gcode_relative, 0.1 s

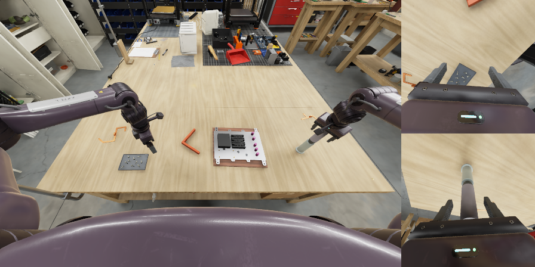R 504 -600 180, 19 -32 -93, 86 50 0, 74. L 473 245 152, 0 0 -100, -88 -47 0, 102. Base. Head 0 55. Camera 128 -2 724, 57 0 -82, 0 -100 0

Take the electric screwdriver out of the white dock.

T1 G91 G1 X1.9 Y-2.7 Z-6.9
